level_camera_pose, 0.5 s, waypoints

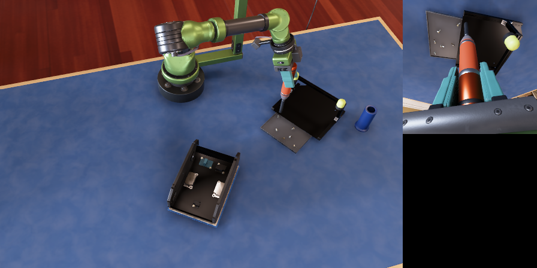R 280 908 843, 33 93 -13, 34 1 94, 35. Camera 1086, 0 82 57, 100 0 0
R570727461533593487534501594035

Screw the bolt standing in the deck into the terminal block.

R566722460533594487535501594000
